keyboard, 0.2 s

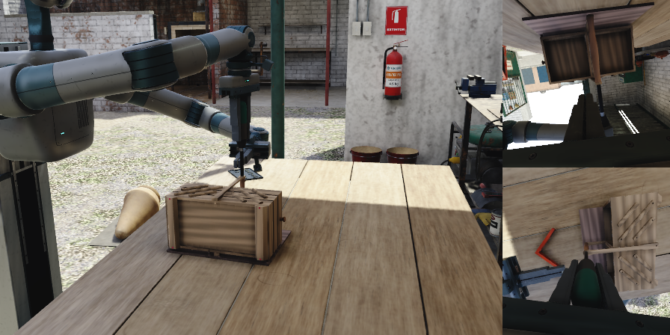R -33 290 1397, 0 100 0, -55 0 -83, 32. L -45 392 1481, -24 7 -97, 97 0 -24, 2. Base. Camera 1329, 0 26 96, 100 2 0

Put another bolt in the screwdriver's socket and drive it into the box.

R> x10 L> x1
